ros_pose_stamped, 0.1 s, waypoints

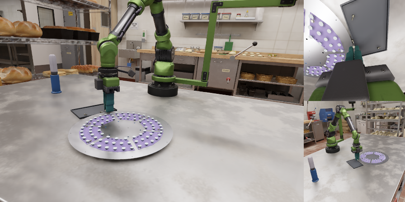R 400 -74 22, 0 0 -100, -54 -84 0, 6. Camera 933 319 263, -88 -36 -30, -39 92 5
pose: {position: {x: 0.4004, y: -0.0739, z: 0.0219}, orientation: {x: 0.959, y: -0.284, z: 0.001, w: 0.001}}
gripper: {position: 0.0063}

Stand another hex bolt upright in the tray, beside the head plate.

pose: {position: {x: 0.4071, y: -0.0777, z: 0.0210}, orientation: {x: 0.960, y: -0.281, z: 0.000, w: -0.003}}
